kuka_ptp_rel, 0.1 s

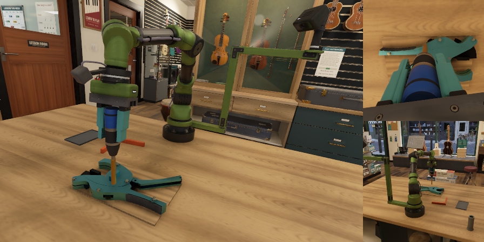R joints -29 39 -45 70 4 88 131, 527 28 204, 13 2 -99, 15 -99 0, 37. Camera 854 318 388, -89 -32 -31, -37 93 9

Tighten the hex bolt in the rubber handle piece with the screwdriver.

PTP_REL {A1 -1.59, A2 -0.76, A3 1.05, A4 0.69, A5 -0.43, A6 -0.35, A7 -1.56}
GRIP(1.0)
